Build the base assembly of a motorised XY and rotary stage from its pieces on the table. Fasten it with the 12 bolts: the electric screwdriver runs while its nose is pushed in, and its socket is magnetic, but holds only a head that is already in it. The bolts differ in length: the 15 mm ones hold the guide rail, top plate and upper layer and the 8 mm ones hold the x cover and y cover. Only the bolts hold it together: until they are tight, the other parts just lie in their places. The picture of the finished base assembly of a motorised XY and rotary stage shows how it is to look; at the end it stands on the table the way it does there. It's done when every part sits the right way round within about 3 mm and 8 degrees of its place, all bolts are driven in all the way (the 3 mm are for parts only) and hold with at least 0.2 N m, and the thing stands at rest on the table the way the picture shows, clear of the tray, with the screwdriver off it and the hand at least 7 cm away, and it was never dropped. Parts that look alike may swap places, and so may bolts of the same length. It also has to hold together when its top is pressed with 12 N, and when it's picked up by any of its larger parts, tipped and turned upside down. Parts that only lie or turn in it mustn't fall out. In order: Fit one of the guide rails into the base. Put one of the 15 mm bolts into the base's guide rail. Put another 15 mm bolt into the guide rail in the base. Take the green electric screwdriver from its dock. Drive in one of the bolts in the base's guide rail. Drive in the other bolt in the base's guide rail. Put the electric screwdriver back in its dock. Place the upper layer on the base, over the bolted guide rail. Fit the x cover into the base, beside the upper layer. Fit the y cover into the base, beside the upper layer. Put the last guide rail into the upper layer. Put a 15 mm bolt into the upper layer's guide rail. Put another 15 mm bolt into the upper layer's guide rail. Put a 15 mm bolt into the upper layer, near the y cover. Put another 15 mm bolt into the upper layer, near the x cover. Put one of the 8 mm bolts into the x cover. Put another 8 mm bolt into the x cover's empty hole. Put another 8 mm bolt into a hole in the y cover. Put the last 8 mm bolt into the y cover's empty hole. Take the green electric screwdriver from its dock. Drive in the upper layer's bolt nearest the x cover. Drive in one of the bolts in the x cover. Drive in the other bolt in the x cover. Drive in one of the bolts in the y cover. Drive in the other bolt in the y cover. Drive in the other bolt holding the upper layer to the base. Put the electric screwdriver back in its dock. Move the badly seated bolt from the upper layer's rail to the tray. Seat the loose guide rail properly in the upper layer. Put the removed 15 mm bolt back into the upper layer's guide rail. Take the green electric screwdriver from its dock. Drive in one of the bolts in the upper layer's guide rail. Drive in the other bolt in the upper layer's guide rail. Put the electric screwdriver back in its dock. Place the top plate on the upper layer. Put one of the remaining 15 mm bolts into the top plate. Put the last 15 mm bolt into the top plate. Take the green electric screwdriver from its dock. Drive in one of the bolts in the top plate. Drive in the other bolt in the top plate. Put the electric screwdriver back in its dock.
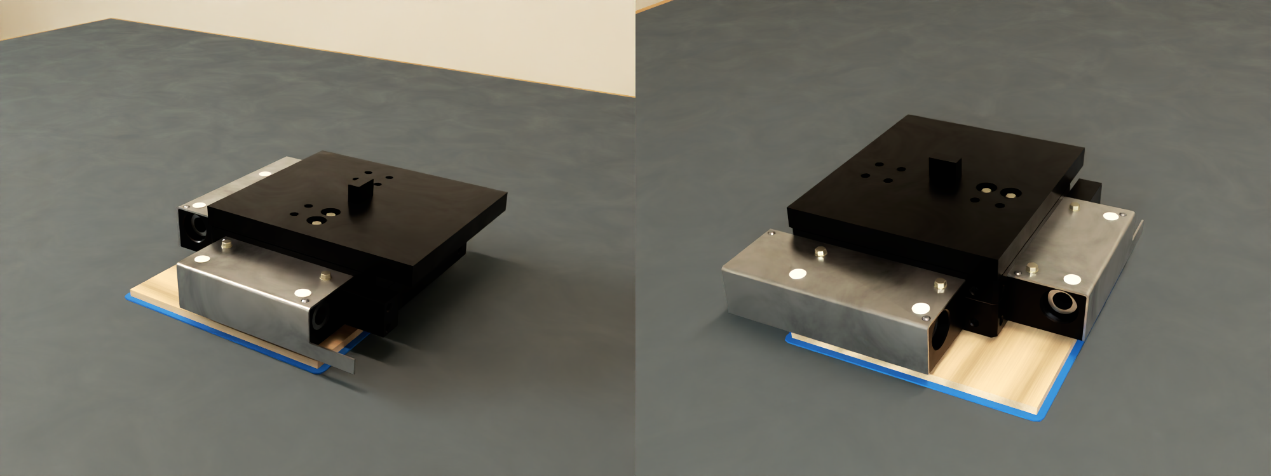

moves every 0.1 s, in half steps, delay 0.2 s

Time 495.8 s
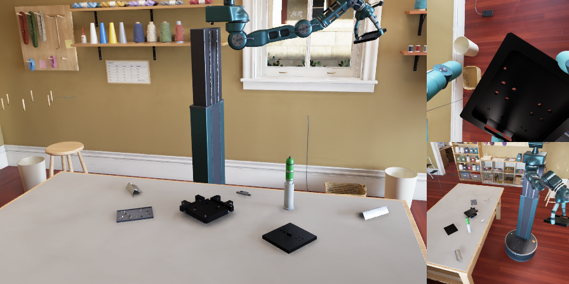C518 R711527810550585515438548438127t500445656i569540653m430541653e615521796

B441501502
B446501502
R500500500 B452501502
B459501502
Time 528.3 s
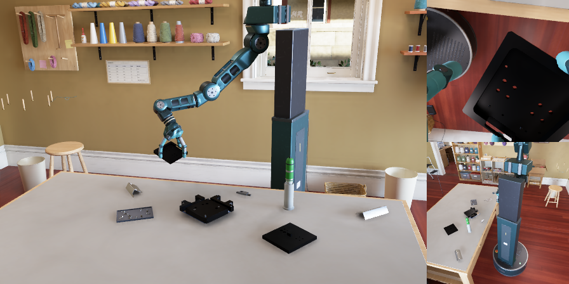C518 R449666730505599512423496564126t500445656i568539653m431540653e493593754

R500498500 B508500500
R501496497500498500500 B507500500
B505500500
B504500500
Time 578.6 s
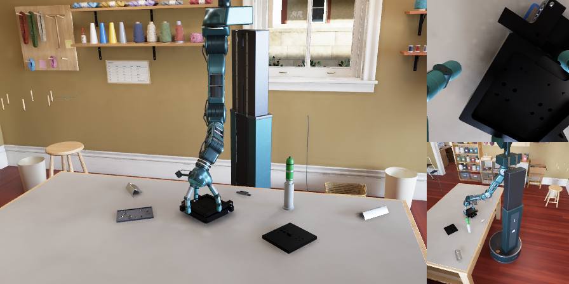C518 R482682612495600495573507567128t500444657i570541652m431540653e501608691

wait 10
R502496501
R502492501499500502500
R502490501
R502492501497500501500
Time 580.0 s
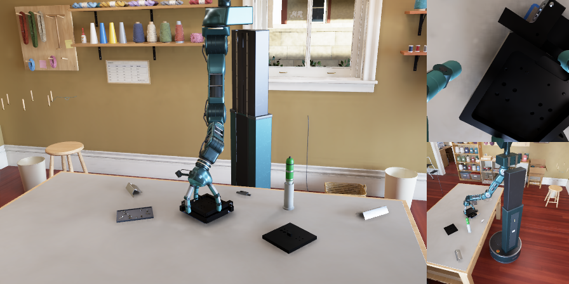C518 R482681612495600495573507567128t500444657i570541652m431540653e501608691

hold
hold
hold
hold
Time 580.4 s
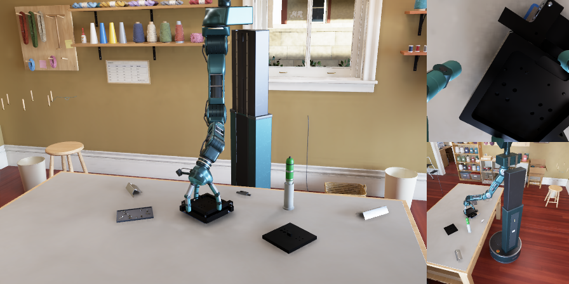C518 R482681612494600493573509567128t500444657i570541652m431540653e501609692

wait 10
R500498500
R500500500
R500504500
R500508500
R500508500
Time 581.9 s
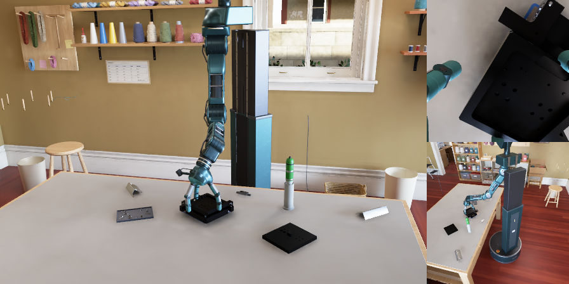C518 R482681612494600493573509567128t500444657i570541652m431540653e501608692

R500510500
R500510500
R500512500
hold
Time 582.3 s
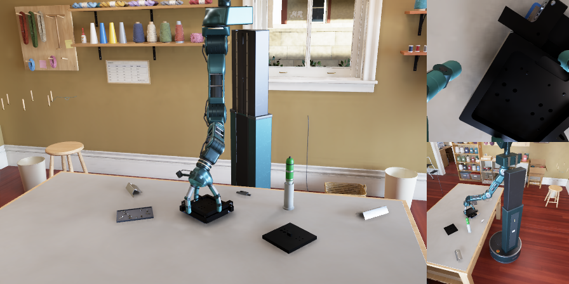C518 R482682612494600493573509567128t500444657i570541652m431540653e501608691

hold
hold
R500500500500500500500
hold
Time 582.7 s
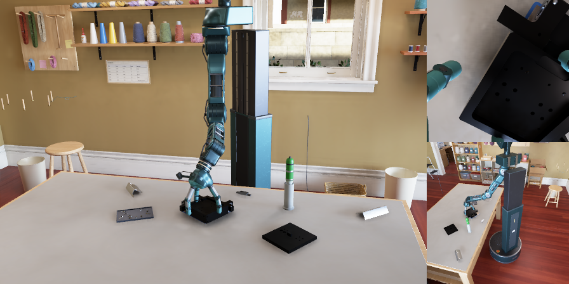C518 R482684612494600494573509568128t500444657i571541652m431540653e501608691

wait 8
Rt500499500i470483505m529483504
R500498500t500489499i481489505m518490504
Rt500476496i498499501m501500500
Rt500472494i506504498m492505497
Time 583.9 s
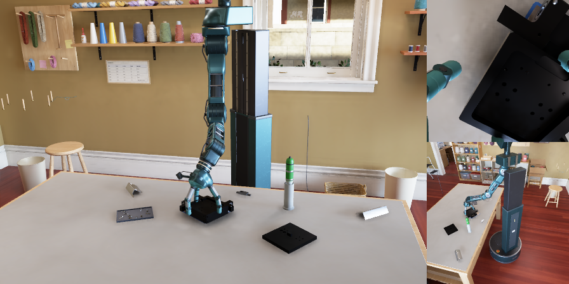C518 R482684612494600494573509568128t500443657i571541652m431540653e501608691

R500498500i507504497m491505497
R500498500t500489496i507504496m491505496
Rt500495498i503502498m497502498
hold
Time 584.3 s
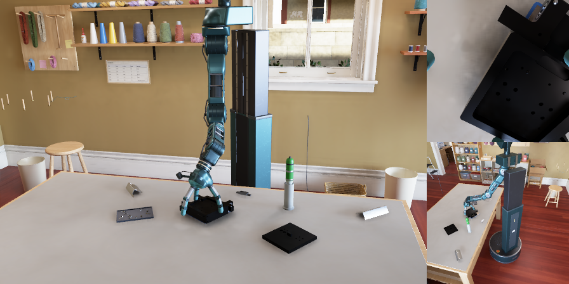C518 R482684612494600494573509568148t500414651i576544650m423544650e501608691

Ri499499501m501499501
hold
hold
hold
hold
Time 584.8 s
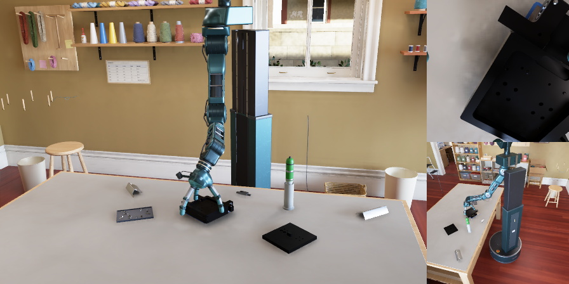C518 R482684612494600494573509567148t500411650i578545650m422545650e501608691

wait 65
R500492500
R500478500
R502460501499498502500
R507444507496494502500
R516442516492488504500i499500500m501500500
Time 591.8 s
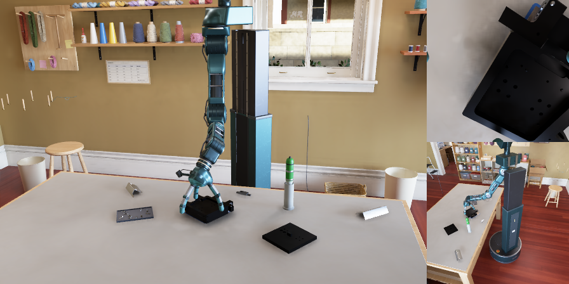C518 R482681612494600494573509568148t500411650i577545650m422545650e501608691

R524456526487478508500
R527472531483472510500t500501501
R529480532482470512500
R530482530482472512500t500501501m501499501
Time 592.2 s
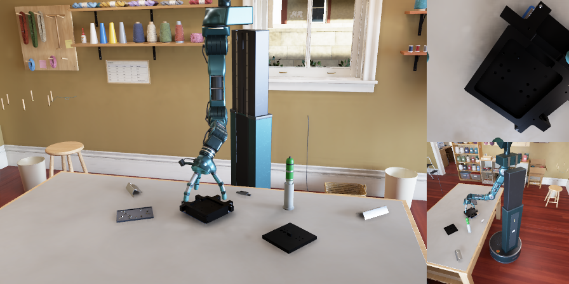C518 R485671615490599486565517574148t500411650i577544650m423544650e503613701

R529484529482472512500t500505502i494497503m506496503
R527484528482472512500t500509503i489494505m512493505
R525484527483472510500t500512504i485491506m515491506
R522486525484476509500t500497499i503502499m496502499
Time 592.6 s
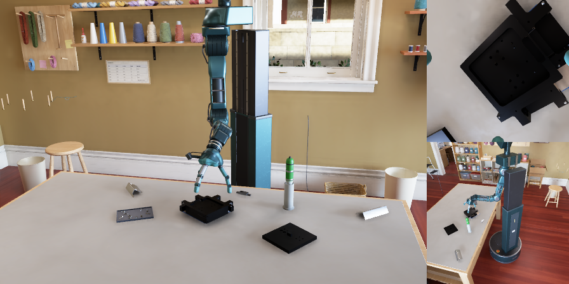C518 R491667621486595471546532583148t500414652i574543651m427542652e504619717

R516490518488482507500
R511496512493490503500
R507498504497496501500m496502498
hold
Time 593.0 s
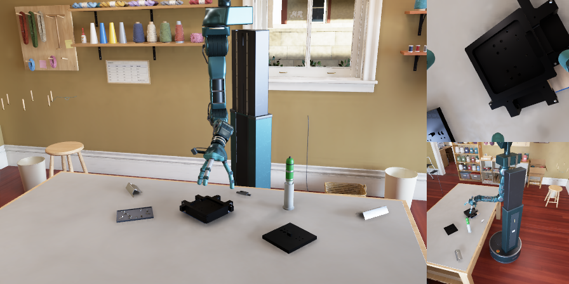C518 R495664625486590460531543585148t500414652i573542652m427542653e504621729

hold
hold
hold
R497500501 B495500494
R486500503500502500500 B483500481
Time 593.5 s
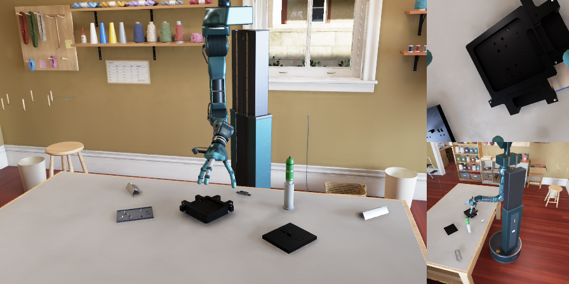C518 R496664625486590459531543585148t500413651i575543651m425543652e504621730

R467500509500508500500 B467501464
R454498520499512502500 B453502448
R450494528499514502500 B444503437
R458496527499512502500 B439504433
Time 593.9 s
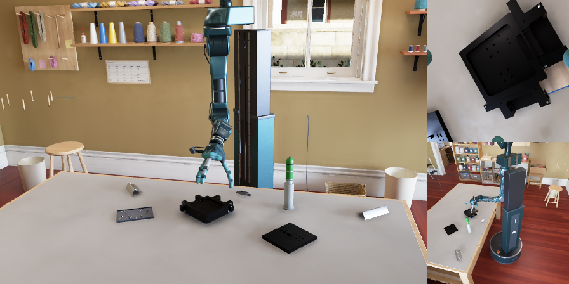C518 R491664630484591461537542583148t500413651i575543651m425543651e508621734

R469500518500510500500 B438504432
B444503439
R503502493502498501500 B454502450
R520502479502494501500 B467501464
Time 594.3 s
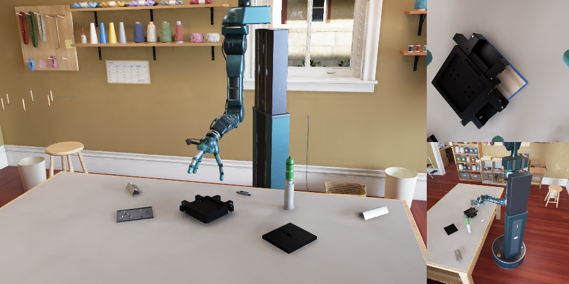C518 R484664654474590466557543570148t500413651i575543651m425543651e528621749

R532502470500490500500 B483501481
R541502463500486500500 B492500495
R538504464500486500500 B490500501
R531502475500490498500 B481500501
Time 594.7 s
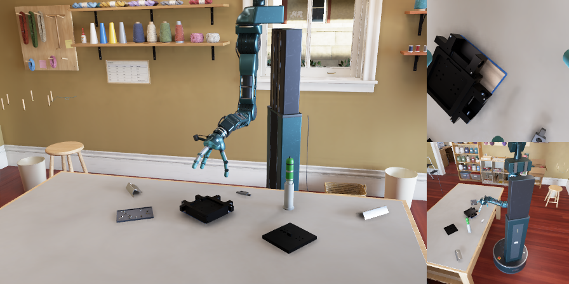C518 R491663662470590468562543565148t500413651i575543651m425543651e541621754

R524498488 B471500500
R519494497 B461500500
B452500501
B445500501
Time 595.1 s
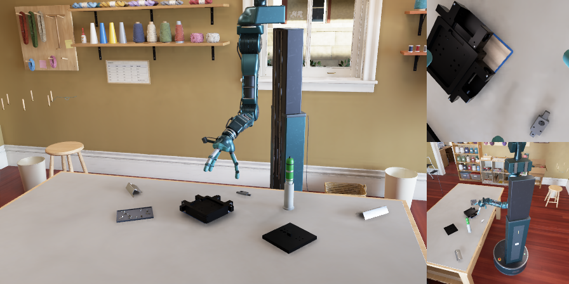C518 R503664658474591467558542570148t500413651i575543651m425543651e548621754

B439500500
B434500500
B431500500
B428500500
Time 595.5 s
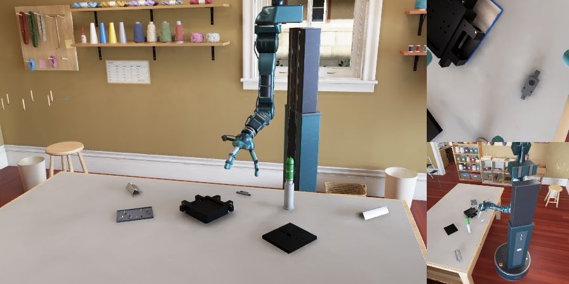C518 R526664662474590466558543570148t500413651i575543651m425543651e569621758

B427500500
B426500500
B428500500
B431500500
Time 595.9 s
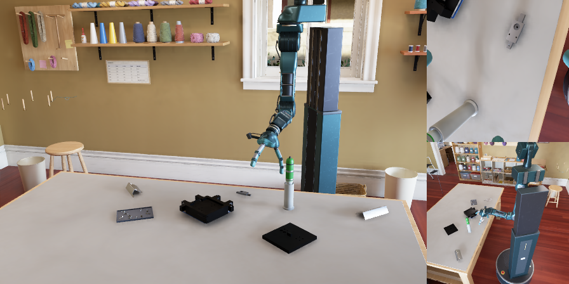C518 R555664667473590466558543570148t500413651i575543651m425543651e597621763

B436500500
B442500500
B448500500
B455500500
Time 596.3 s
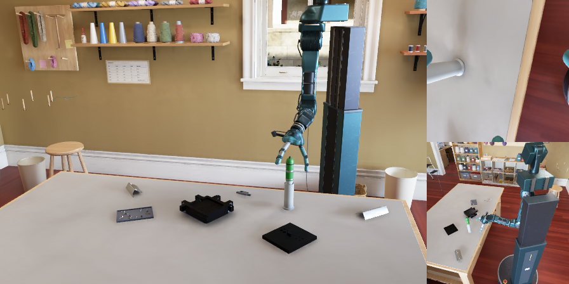C518 R583664673473590466557543570148t500413651i575543651m425543651e625621769

B464500500
B473500500
B483500501
hold
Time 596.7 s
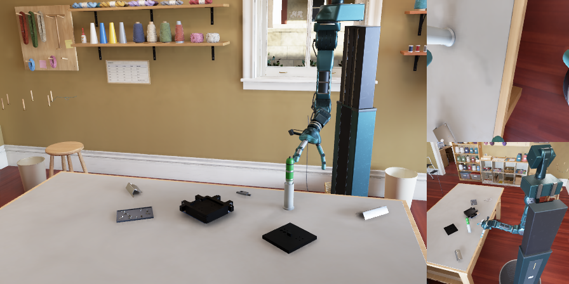C518 R602663676473590466557543570148t500413651i575543651m425543651e644621772

R499502498500498500500 B502500504
R503502495 B509500512
R515502489500494500500 B516501522
R525502484500492500500 B523501532
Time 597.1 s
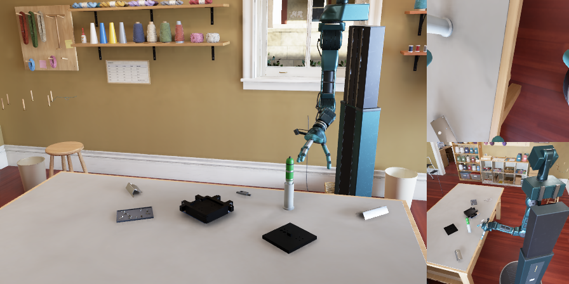C518 R606663677473590466557543570148t500413651i575543651m425543651e648621773

R530502484500492500500 B529501540
R530502486501492498500 B535502548
R530500487501492498500 B540502556
R528500490500492500500 B545503563
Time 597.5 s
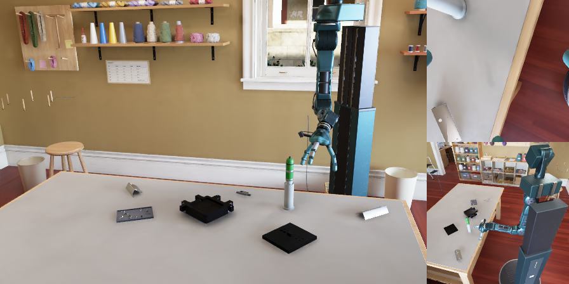C518 R612664668478590463547544577148t500413651i575543651m425543651e641621769

R527500493500492500500 B549503569
R525502495500492500500 B553504575
R524502495500494500500 B556504578
R520502499500496500500 B559505582
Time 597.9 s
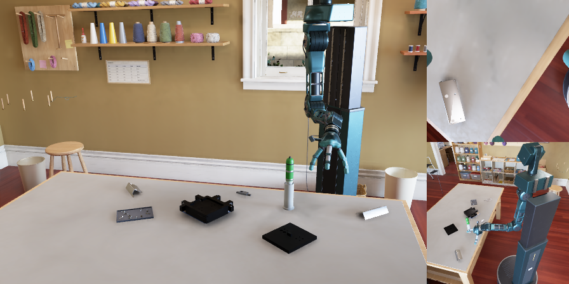C518 R623664654487590459528543586148t500413651i575543651m425543651e627621758

R516500499501496498500 B560505584
R513500500 B561505586
R508500500500498500500 B561505585
B561505585
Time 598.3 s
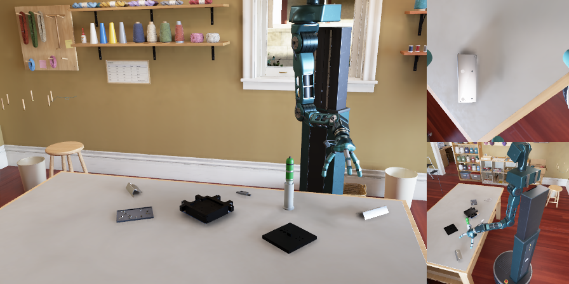C518 R636664640499590457504543590148t500413651i575543651m425543651e612621742

B559505583
R499500498 B557505580
R494500494500502500500 B554504575
R490500494500504500500 B551504570
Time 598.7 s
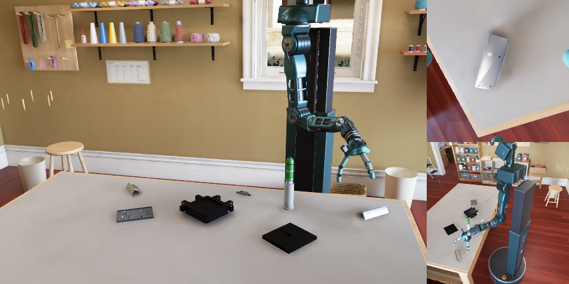C518 R649664628510590458481543588148t500413651i575543651m425543651e601621721

R487500491500504500500 B546504565
R485500491500504500500 B541503558
R482500487500506500500 B536503549
R479500486500508500500 B531502541
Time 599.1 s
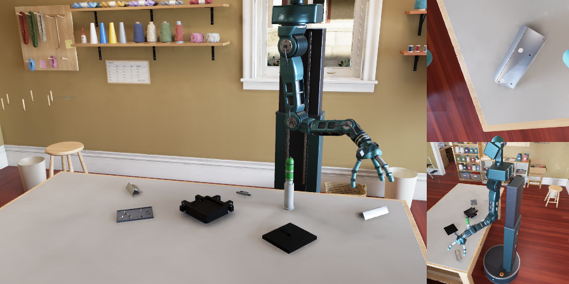C518 R660664620518590461465543583148t500413651i575543651m425543651e595621702

R477500484500508500500 B525502533
R473500482500508500500 B518501522
R471498480498508500500 B511501514
R471498482498508500500 B504501506
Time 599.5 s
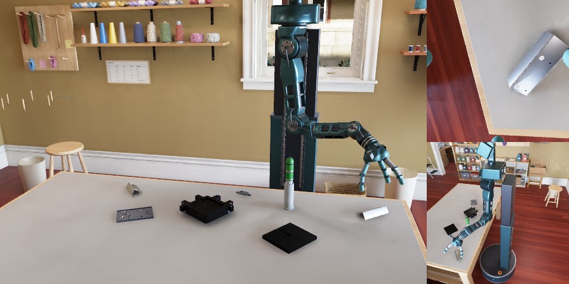C518 R665664613521590463458543580148t500413651i575543651m425543651e593621689

R474498485500508500500
R481498490500506500500
R488498492
R495500495
